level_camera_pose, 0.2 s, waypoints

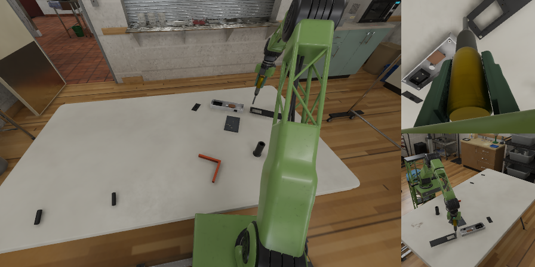R 397 554 935, -11 99 -9, 74 2 -67, 35. Base. Head 2 48. Camera 747, 0 74 67, 100 0 0
R599639484489599491574502433035 B500500500 E500500

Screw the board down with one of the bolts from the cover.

R598643481489599491574502433000 B500499500
